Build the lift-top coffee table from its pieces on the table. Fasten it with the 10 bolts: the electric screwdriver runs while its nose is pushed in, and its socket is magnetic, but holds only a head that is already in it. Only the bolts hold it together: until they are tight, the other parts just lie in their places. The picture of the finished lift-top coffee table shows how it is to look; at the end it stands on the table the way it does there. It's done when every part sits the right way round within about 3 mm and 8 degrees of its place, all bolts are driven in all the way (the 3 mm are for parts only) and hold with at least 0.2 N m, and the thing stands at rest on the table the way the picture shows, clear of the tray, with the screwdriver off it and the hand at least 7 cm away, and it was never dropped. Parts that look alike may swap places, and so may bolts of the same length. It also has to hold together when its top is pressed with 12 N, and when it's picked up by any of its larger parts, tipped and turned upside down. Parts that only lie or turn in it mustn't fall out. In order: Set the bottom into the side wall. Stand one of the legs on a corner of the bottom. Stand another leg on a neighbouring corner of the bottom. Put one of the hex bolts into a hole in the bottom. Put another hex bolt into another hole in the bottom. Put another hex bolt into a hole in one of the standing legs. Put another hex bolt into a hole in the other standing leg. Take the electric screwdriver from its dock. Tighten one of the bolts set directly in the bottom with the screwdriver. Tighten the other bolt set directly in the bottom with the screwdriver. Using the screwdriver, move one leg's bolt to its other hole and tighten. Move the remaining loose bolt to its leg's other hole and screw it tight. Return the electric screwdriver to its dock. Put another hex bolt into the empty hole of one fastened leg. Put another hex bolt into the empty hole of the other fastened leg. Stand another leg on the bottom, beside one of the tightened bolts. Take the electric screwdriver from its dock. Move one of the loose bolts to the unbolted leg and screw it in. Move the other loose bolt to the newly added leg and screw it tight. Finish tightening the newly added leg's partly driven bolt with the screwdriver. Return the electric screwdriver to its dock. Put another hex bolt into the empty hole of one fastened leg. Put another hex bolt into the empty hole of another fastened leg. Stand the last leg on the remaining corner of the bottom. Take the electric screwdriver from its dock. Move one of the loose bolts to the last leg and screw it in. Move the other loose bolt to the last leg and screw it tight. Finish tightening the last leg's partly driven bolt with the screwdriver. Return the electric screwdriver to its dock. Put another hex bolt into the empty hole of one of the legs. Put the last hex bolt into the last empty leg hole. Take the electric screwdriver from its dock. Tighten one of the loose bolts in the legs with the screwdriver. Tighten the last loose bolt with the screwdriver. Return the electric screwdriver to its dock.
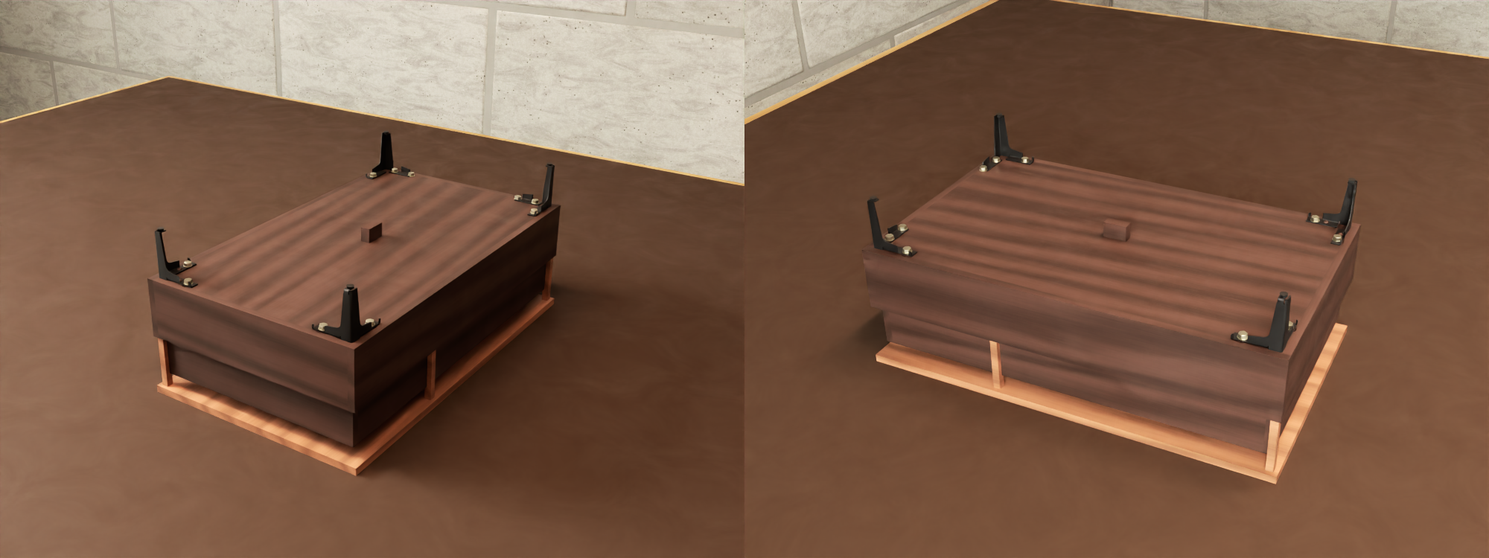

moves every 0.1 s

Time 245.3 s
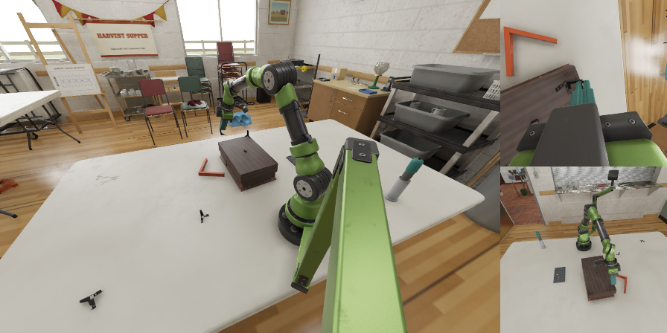C537 R468596460472592529473464589003e524523379

R490519503514486499500
R497521501507494499500
R499514500
hold
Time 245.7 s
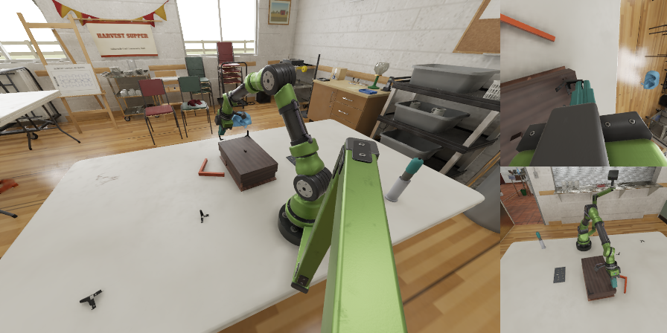C537 R465603460469588537461453579003e523523379

R500500501500500500500
R501500501
hold
hold
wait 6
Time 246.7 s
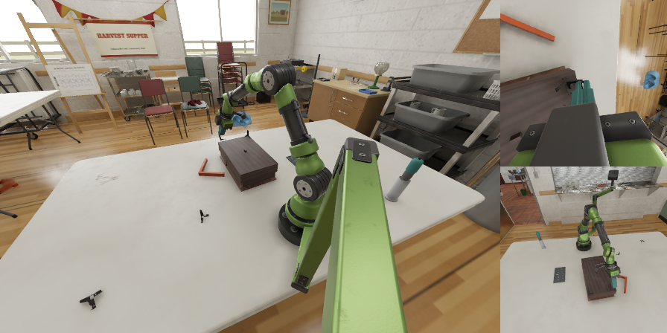C537 R465603461469588537461453579003e523523379

hold
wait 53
R500500500501500501500
R500500500505500502500
R500501501508501503500
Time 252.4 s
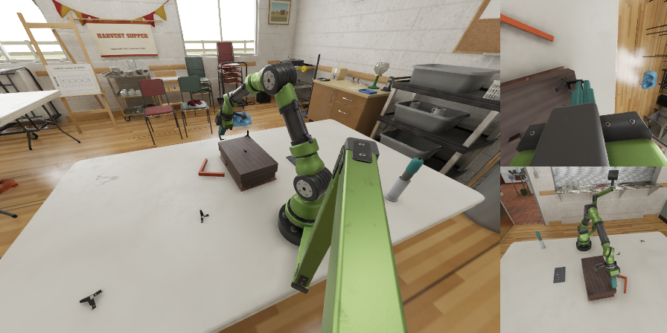C537 R465603461468586540462450578003e524522379

R500501501510501505500
R500500501511501505500
R499500500511501505500
R499499500511501505500
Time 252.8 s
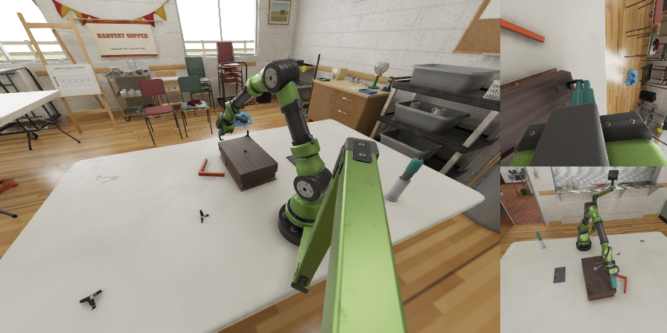C537 R465604461463576553467436569003e524520375

R500500501511501505500
R500500501511501505500
R500500500511501505500
R500499500511501505500
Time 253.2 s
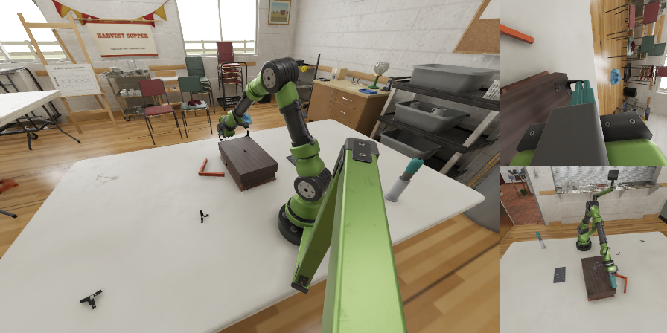C537 R465604461459565564473424559003e522520372

R500500500511501505500
R500500500511501505500
R500500500512501505500
R500499500511501505500
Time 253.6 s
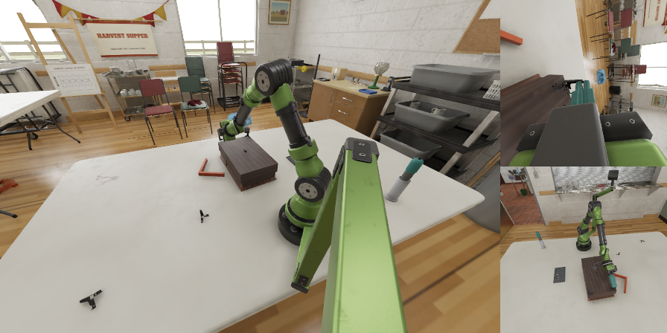C537 R465603461456548576480413544003e518521370

R500499500509501504500
R500500500507501503500
R499500500504500502500
R500500500
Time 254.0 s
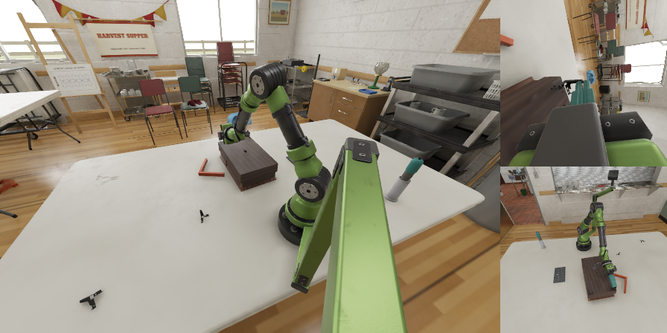C537 R465603461454538580485408535003e515523370

hold
hold
Re489503491
hold
